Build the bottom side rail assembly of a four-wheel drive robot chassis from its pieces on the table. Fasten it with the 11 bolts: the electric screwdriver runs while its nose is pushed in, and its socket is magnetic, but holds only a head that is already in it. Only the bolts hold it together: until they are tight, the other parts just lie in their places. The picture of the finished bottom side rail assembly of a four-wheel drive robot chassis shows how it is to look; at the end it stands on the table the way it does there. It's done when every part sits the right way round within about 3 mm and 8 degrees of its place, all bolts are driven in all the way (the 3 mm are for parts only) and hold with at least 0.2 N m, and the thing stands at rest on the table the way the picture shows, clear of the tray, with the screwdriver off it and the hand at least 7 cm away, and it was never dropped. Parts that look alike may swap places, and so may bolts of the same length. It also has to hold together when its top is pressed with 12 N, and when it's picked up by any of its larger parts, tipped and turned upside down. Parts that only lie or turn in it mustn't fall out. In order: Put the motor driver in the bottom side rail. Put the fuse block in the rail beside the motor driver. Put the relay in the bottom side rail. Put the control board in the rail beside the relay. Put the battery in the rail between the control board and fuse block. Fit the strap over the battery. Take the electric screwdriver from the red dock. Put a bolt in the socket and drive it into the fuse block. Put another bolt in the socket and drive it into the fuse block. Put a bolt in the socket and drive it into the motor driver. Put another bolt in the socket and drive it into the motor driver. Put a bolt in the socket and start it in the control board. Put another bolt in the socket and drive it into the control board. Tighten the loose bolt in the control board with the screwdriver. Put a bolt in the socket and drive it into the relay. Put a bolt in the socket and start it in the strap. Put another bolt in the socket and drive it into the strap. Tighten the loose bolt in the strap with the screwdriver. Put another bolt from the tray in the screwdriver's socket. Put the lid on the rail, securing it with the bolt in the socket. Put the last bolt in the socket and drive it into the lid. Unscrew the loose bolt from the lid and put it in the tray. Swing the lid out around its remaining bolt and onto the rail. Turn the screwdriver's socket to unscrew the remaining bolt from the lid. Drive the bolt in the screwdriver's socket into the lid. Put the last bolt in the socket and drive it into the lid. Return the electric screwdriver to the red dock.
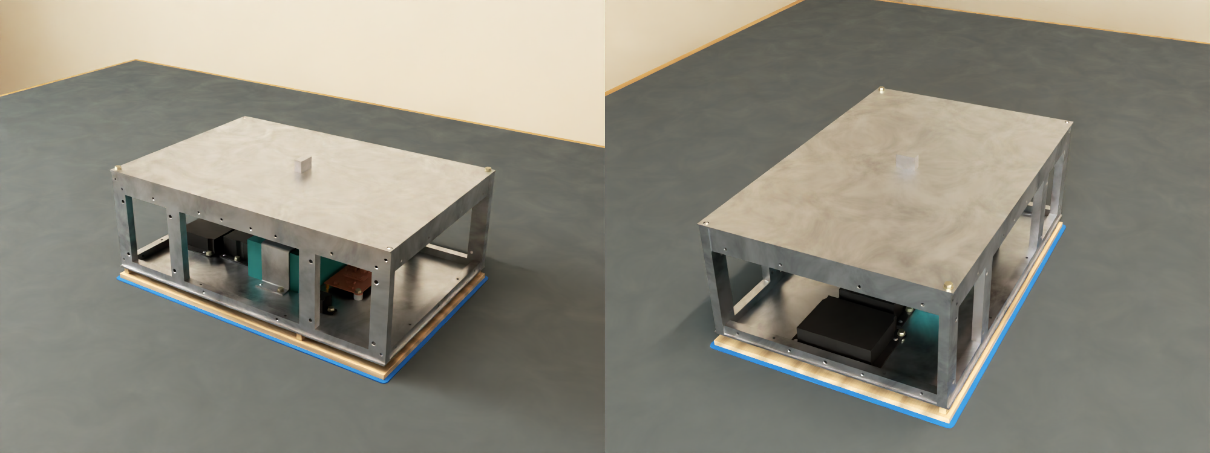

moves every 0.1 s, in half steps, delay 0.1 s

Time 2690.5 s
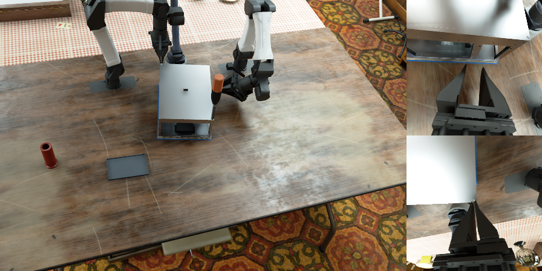C551 R482794583502600502402502481005 L543809566429570510511498599033

hold
hold
hold
hold
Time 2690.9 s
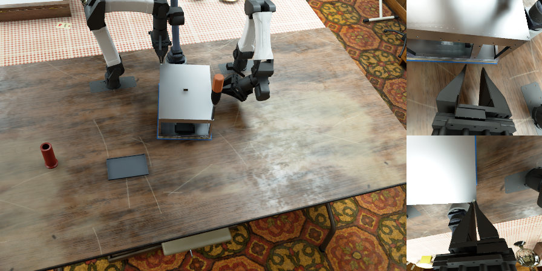C551 R482794583502600502402502481005 L543809566429570510511498599033

hold
hold
hold
hold
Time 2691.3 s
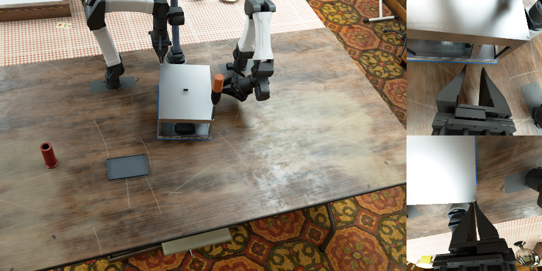C551 R482794583502600502402502481005 L543809566429570510511498599033

hold
hold
hold
hold
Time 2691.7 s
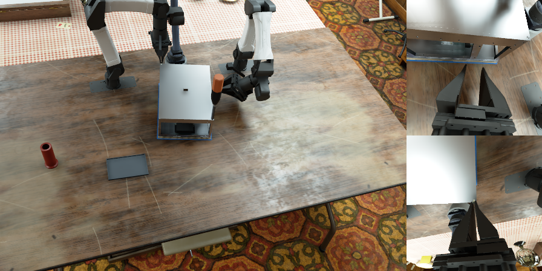C551 R482794583502600502402502481005 L543809566429570510511498599033

hold
hold
hold
hold
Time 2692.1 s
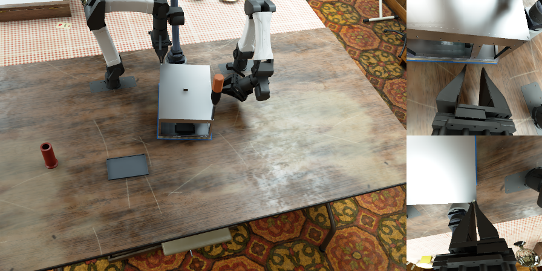C551 R482794583502600502402502481005 L543809566429570510511498599033

hold
hold
hold
hold
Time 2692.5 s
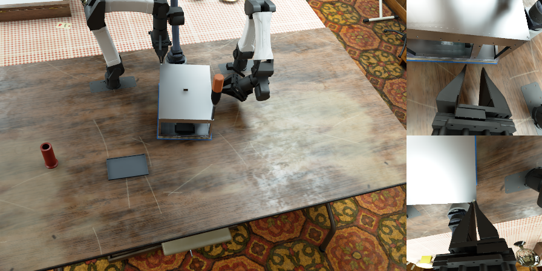C551 R482794583502600502402502481005 L543809566429570510511498599033

hold
hold
hold
hold
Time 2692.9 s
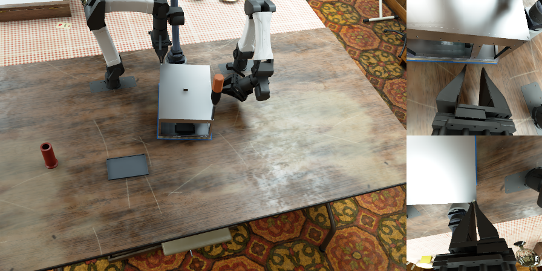C551 R482794583502600502402502481005 L543809566429570510511498599033

hold
hold
hold
hold
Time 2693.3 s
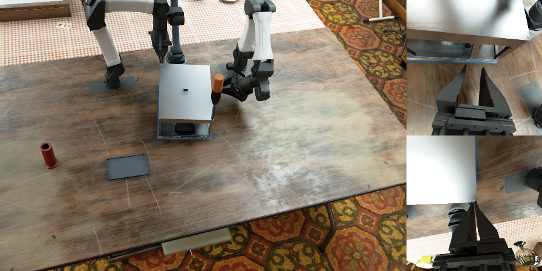C551 R482794583502600502402502481005 L543809566429570510511498599033

hold
hold
hold
hold
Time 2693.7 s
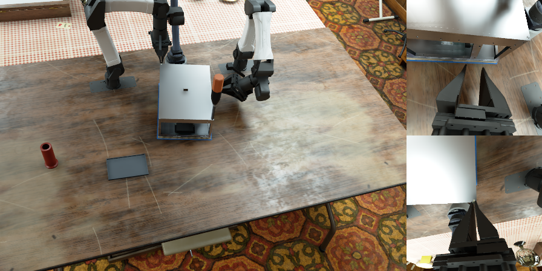C551 R482794583502600502402502481005 L543809566429570510511498599033

hold
hold
hold
hold
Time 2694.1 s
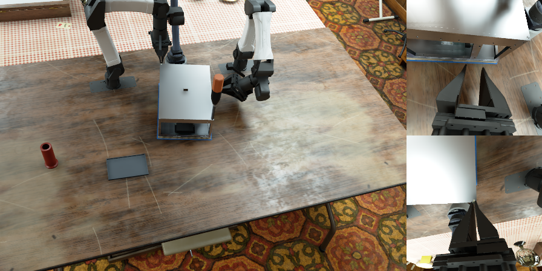C551 R482794583502600502402502481005 L543809566429570510511498599033

hold
hold
hold
hold
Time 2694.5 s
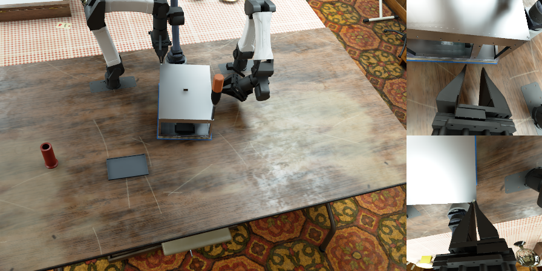C551 R482794583502600502402502481005 L543809566429570510511498599033

hold
hold
hold
hold
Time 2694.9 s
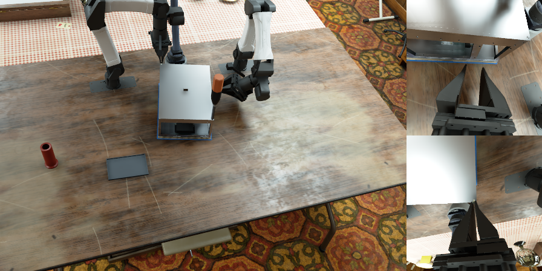C551 R482794583502600502402502481005 L543809566429570510511498599033

hold
hold
hold
hold
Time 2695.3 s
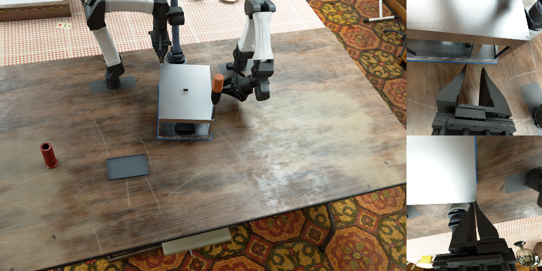C551 R482794583502600502402502481005 L543809566429570510511498599033

hold
hold
hold
hold
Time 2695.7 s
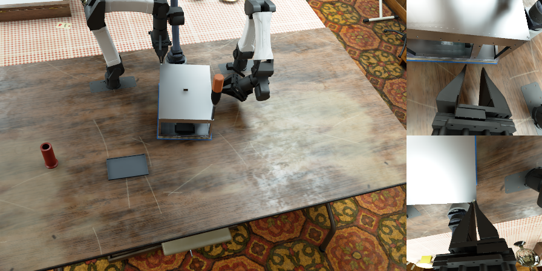C551 R482794583502600502402502481005 L543809566429570510511498599033

hold
hold
hold
hold
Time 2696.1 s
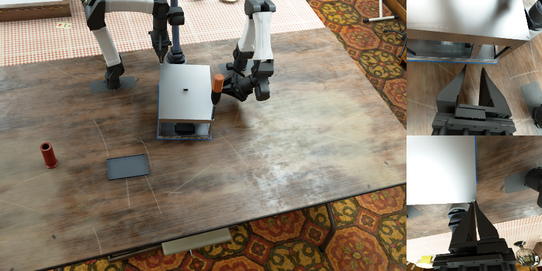C551 R482794583502600502402502481005 L543809566429570510511498599033

R500496496
R501492494
R503492495
R502492496
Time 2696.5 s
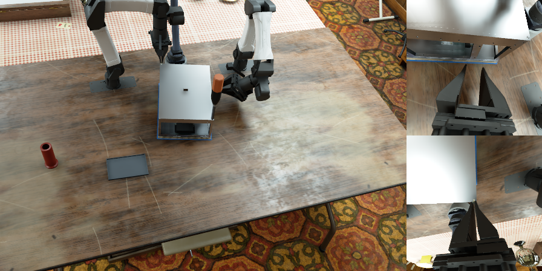C551 R482793583502600501402502481005 L543809566429570510511498599033

R501492498
R501490498
hold
hold
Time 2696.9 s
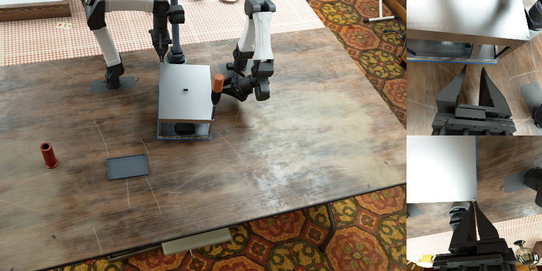C551 R482792583502600501402502481005 L543809566429570510511498599033

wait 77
R497498501
R496498504
R493498510
R492498512499502497500
